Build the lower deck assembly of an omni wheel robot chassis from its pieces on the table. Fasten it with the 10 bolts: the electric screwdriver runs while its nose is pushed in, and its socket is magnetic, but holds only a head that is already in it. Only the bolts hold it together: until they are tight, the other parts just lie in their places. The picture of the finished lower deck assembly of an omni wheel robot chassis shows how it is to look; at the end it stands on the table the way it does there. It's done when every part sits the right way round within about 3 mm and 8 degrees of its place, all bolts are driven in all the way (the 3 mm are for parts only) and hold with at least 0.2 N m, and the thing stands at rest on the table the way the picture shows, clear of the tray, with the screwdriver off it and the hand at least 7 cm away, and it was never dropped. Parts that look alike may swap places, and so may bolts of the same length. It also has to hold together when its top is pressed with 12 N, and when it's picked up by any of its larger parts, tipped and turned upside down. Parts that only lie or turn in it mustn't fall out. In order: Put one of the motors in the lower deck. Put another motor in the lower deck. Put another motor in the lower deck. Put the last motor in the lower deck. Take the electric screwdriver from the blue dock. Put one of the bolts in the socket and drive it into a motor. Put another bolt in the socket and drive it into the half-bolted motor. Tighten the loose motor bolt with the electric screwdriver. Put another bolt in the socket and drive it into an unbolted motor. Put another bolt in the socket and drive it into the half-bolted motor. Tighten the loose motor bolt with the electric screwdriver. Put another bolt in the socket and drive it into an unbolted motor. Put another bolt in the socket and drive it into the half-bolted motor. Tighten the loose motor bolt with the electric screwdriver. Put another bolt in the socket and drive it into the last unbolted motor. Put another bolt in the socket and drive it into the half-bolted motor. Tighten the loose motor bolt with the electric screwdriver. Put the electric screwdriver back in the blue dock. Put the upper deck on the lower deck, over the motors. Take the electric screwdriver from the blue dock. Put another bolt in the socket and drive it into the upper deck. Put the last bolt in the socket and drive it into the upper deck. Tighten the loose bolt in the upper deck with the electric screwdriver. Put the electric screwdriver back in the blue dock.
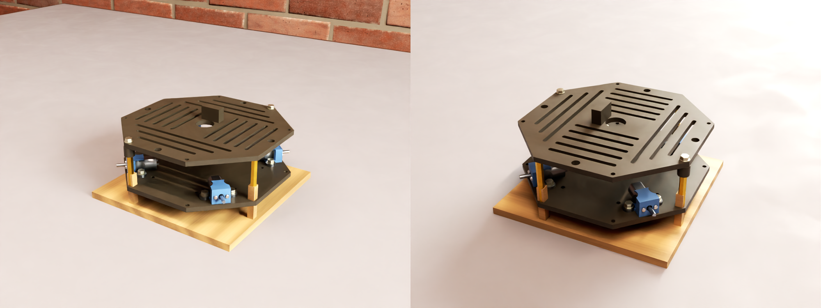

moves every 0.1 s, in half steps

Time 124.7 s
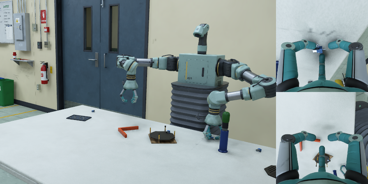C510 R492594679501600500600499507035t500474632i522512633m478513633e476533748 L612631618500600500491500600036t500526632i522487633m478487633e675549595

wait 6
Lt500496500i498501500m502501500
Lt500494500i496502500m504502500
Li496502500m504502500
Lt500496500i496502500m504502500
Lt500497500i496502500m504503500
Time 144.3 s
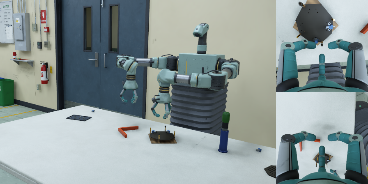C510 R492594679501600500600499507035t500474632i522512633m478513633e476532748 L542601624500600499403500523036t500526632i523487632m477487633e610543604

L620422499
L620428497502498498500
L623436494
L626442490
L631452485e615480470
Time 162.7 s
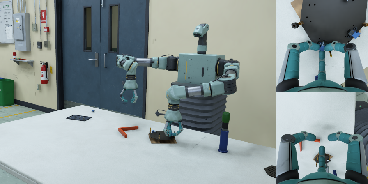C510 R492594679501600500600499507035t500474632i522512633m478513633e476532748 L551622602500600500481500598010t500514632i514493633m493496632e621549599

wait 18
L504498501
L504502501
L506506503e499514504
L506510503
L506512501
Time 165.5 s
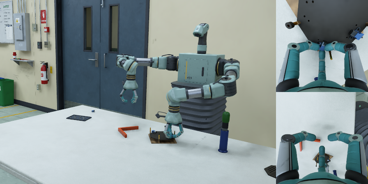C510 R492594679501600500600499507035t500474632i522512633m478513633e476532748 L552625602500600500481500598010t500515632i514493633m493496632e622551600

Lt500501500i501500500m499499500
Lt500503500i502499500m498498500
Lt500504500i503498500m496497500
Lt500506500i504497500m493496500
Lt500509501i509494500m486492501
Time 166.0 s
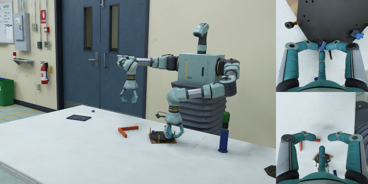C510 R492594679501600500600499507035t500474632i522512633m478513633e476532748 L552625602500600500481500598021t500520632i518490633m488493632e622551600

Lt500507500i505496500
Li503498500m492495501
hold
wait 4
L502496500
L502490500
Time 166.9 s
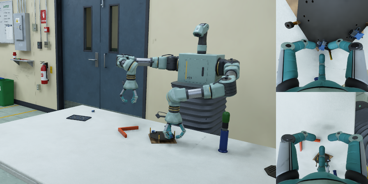C510 R492594679501600500600499507035t500474632i522512633m478513633e476532748 L552625602500600500481500598036t500526632i523487633m478487633e622551600

L502482500
L502468502
L502456500
L504448501
L504448499
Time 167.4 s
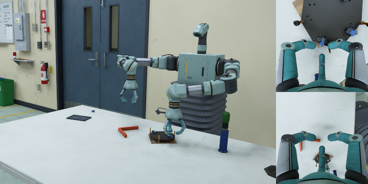C510 R492594679501600500600499507035t500474632i522512633m478513633e476532748 L552619602500600500481500598036t500526632i523487633m478487633e622548599

L502456498
L502468500
L502480500
hold
hold
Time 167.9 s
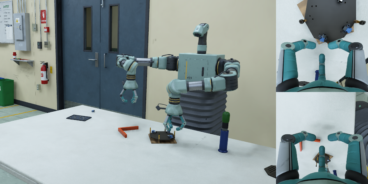C510 R492594679501600500600499507035t500474632i522512633m478513633e476532748 L552614602500600500481500598036t500526632i523487633m478487633e622544598

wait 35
R499498504500502500500 L502494500
R492500511 L502488500
R475506524500506500500 L504476501
R458512543500508500500 L508460499
R438520562500512500500 L523446496
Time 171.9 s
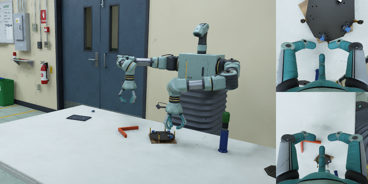C510 R489595682501600500600499505035t500474632i522512633m478513633e476532752 L552611602500600500481500598036t500526632i523487633m478487633e622542598

R425522578500514500500 L540434493
R413524588500518502500 L563428489
R409524589500518502500 L584426485e578460475
R406526591500518502500 L603426482
R404528590500518500500 L613430480
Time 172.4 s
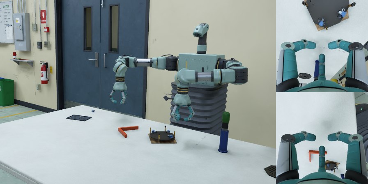C510 R472601698501600500600499494035t500474632i522512633m478513633e479535768 L564598599500600500481500598036t500526632i523487633m478487633e635534594

R402528590500518500500 L620428479
R402530592500518500500 L623430482
R406530593502520502500e513500541 L623430482
R406530595502520502500 L621430481
R406528595502520502500 L622428479
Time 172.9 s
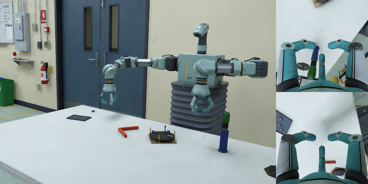C510 R452607716501600500598499481035t500474632i522512633m478513633e482536779 L587584595499600500481500598036t500526632i523487633m478487633e659525592

R404528592500518502500 L620428479
R402526592500518502500 L615432480
R402524590500518502500 L607438483
R405526588500518502500 L590448486
R407528587500518502500 L567462490
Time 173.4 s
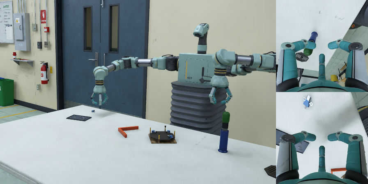C510 R433613734501600499595499469035t500474632i522512633m478513633e483537781 L609572591499600500481500598036t500526632i523487633m478487633e680518596

R416530580500516502500 L544476494
R428530570502514502500
R448526553502510502500
R467520535502508502500
R482512519
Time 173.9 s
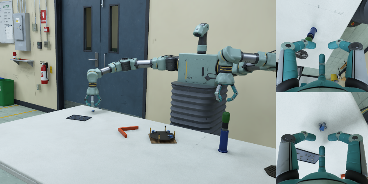C510 R419619746501600499592499460035t500474632i522512633m478513633e481540776 L614569590500600500481500598036t500526632i523487633m478487633e684517598

hold
hold
R502498502500500500500
hold
R504496501
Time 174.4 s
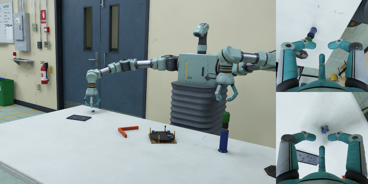C510 R417620748500600499591500459035t500474632i522512633m478513633e481541775 L614569590500600500481500598036t500526632i523487633m478487633e684517598

hold
hold
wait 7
R504500501
R504504501
R506514503
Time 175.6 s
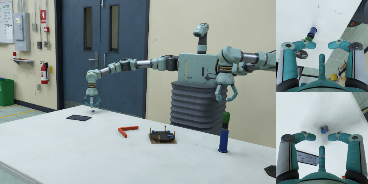C510 R418621748500600500591499459035t500474632i522512633m478513633e481541775 L614569590500600500481500598036t500526632i523487633m478487633e684517598

R507526505
R507536507
R507540507
R507538507
R507532505500502500500
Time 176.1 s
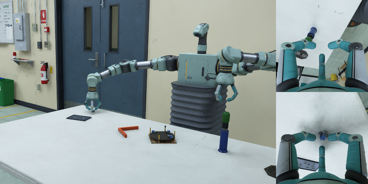C510 R419629749501600500591499459035t500474632i522512633m478513633e481544774 L614569590500600500481500598036t500526632i523487633m478487633e684517598

R506522503
R504514501
hold
hold
R504498499
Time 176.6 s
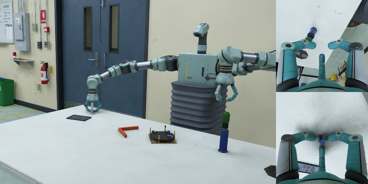C510 R419632749501600500591499458035t500474632i522512633m478513633e481546773 L614569590500600500481500598036t500526632i523487633m478487633e684517598

hold
hold
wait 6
Rt500506500i495498500m505497500
hold
Rt500505500i495497500
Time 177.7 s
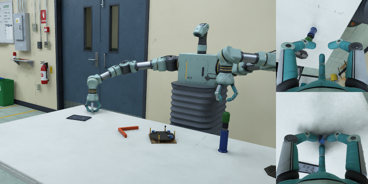C510 R419632749501600500591499458026t500479632i518511633m481511633e481546773 L614569590500600500481500598036t500526632i523487633m478487633e684517598

Rt500503500i500499500m505497500
Rt500503501m505497500
Rt500503500m505497500
Rt500504500m505497500
Rt500504500m505497500
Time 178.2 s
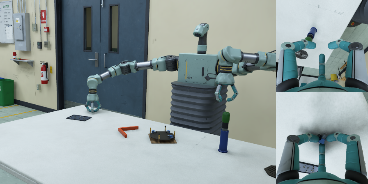C510 R419632749501600500591499458019t500483633i519511633m488507633e481546773 L614569590500600500481500598036t500526632i523487633m478487633e684517598

Rt500502500
Rt500501498i495497497m503498497
Rt500504496i491495495m506496494
Rt500507494i488493492m509495492
Rm507496494
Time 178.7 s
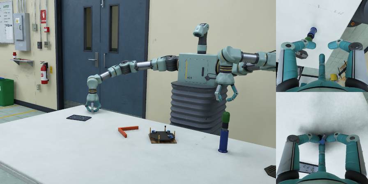C510 R419632749501600500591499458015t500484631i517511633m491505631e481546773 L614569590500600500481500598036t500526632i523487633m478487633e684517598

Rt500506496
Rm507496495
hold
Ri490492492
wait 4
Rm507497496
Ri490491492
hold
hold
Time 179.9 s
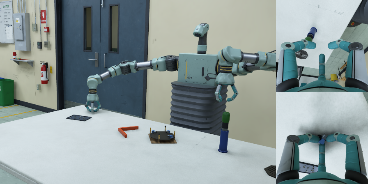C510 R419632749501600500591499459015t500484631i518510633m491505631e481546773 L614569590500600500481500598036t500526632i523487633m478487633e684517598

hold
Rm506497496
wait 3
R502494500
R502490500i489491491
R502482500
R504472499
R509462494i490490491
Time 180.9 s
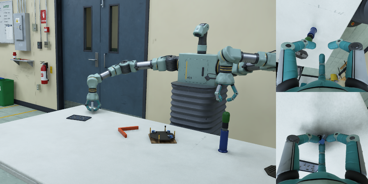C510 R419629749501600500591499459015t500484631i518510632m491505631e481545773 L614569590500600500481500598036t500526632i523487633m478487633e684517598

R516456481
R529456463500504500500t500506497m506498497
R546460439i489490491
R562470418500508500500
R573476401500508500500m505498497e498484498
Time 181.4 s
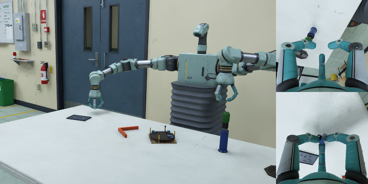C510 R426622739501600500590499456015t500484632i518510633m491505631e482541777 L614569590500600500481500598036t500526632i523487633m478487633e684517598

R580480393500510500500
R585482389500508500500
R586486387500508500500
R585490389498508500500
R583490391498510500500i489490490
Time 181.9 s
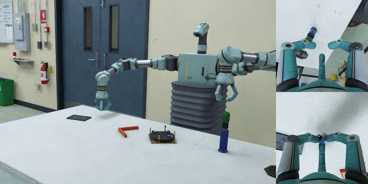C510 R442620717500600500587500451015t500484632i518510633m491505631e480540774 L614569590500600500481500598036t500526632i523487633m478487633e684517598

R584488393498510500500
R583488391500510500500
R583488391500508500500
R583490389500508500500e486504418
R583490389500508500500m504498498 Le494506497
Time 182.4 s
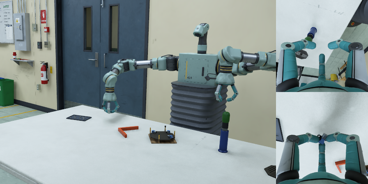C510 R458619695500600500584500445015t500484632i518510632m491505631e478541763 L614569590500600500481500598036t500526632i523487633m478487633e684517598

R585490389500510500500
R585490389500510498500
R585488389498510500500
R585488391498508500500e503506395
R584488393498508500500m504499498
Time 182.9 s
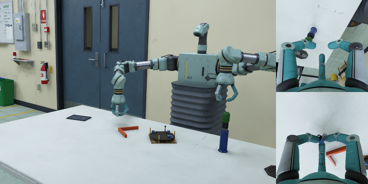C510 R472617675501600500580500441015t500484632i518510632m491505631e477543745 L614569590500600500481500598036t500526632i523487633m478487633e684517598

R584488393500508500500
R583490391500510500500
R583490389500510500500
R583490389500510500500
R585490389498508500500
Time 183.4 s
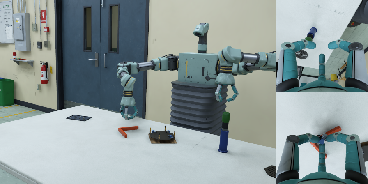C510 R490616651501600500576500435015t500484632i518510632m491505631e480544722 L614569590500600500481500598036t500526632i523487633m478487633e684517598

R585488391498508500500
R587488392498510500500
R587488392500510500500m503499499
R585490391500510500500
R581490389500508500500
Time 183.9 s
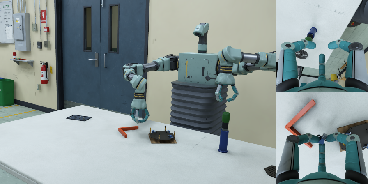C510 R507614629501600500572500430015t500484632i518509632m491505632e490545700 L614569590500600500481500598036t500526632i523487633m478487633e684517598

R579490388498508500500
R579488390498508502500
R578490394498510502500
R575492400
R569502413498508500500
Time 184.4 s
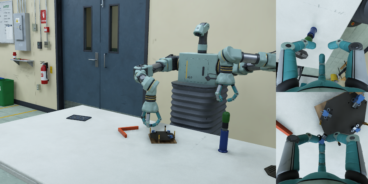C510 R522613607500600500568500426015t500484632i518509632m491505632e508545678 L614569590500600500481500598036t500526632i523487633m478487633e684517598

R555518431498506500500i489490490 L499496504
R539534452
R523544474
R512544490
R506536499
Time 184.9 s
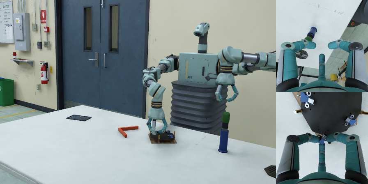C510 R528620599501600500566500425015t500484632i518509632m491505632e522549669 L614569590500600500481500598036t500526632i523487633m478487633e684517597

R504526503
hold
hold
hold
Rm502498499
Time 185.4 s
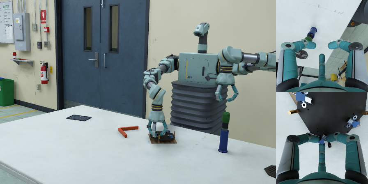C510 R529623598500600500566499425015t500484632i518509632m491505632e524551669 L614569590500600500481500598036t500526632i523487633m478487633e684517598

hold
hold
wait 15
Rm503499498
hold
Rm503499499
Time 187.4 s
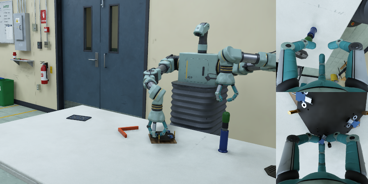C510 R529623598500600500566499425015t500484632i518509632m491505632e524551669 L614569590500600500481500598036t500526632i523487633m478487633e684517598

hold
hold
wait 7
R499498506500498500500
R499502508500492500500
R500508510500484500500
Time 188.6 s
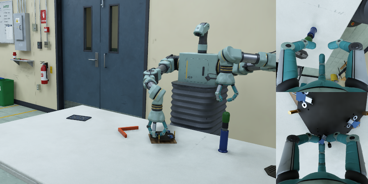C510 R528623599500600500567499426015t500484632i518509632m491505632e524551669 L614569590500600500481500598036t500526632i523487633m478487633e684517598

R500516512500478500500
R502516513500478500500
R500514510500482500500
R501508508
Ri490492492m502499499
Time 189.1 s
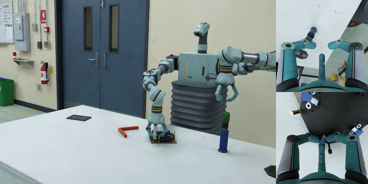C510 R529626600500600500576500435015t500484632i517509632m491505632e523553669 L614569590500600500481500598036t500526632i523487633m478487633e684517598

Rt500503499i496496497m501500500
R501498504t500499501i503502502m499500500
Rt500497500i504503502m498501500
Rt500495500i506504501m495502500
Rt500489502i509505501m488507500
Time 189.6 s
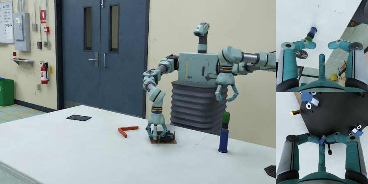C510 R529626600500600500576500435018t500482631i518510632m489505632e523553669 L614569590500600500481500598036t500526632i523487633m478487633e684517598

Rt500490501m488507501
Rt500493501i506504501
Rt500496501i504503501
Rt500495501i502502501
Rt500500501i498499501m500501500
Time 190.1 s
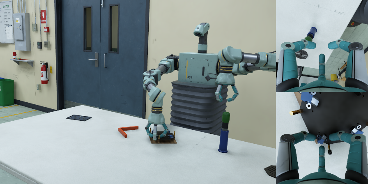C510 R529626600500600500576500435039t500472632i525515632m477512633e523553669 L614569590500600500481500598036t500526632i523487633m478487633e684517598

Rt500504499i497498499m504499498
Rt500508498i494496497m507497496
R499494504t500507497i493496496m508496495
R501486504t500498501i501501501m497502501
R501474504i502502503m494503503
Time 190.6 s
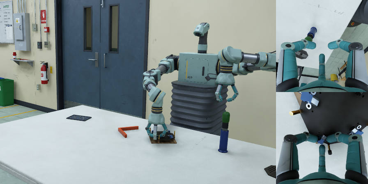C510 R529626600500600500576500435026t500478630i519511630m484510629e523553669 L614569590500600500481500598036t500526632i523487633m478487633e684517597

R501460506i503502503
R499450506
R497446504
R497450504
R499460504
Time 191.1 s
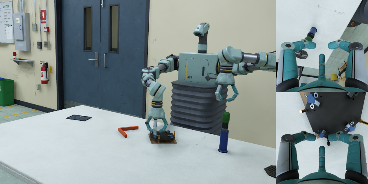C510 R529618600500600500576500435036t500474632i522513632m478513632e520548670 L614569590500600500481500598036t500526632i523487633m478487633e684517598

hold
R499484506
hold
hold
hold
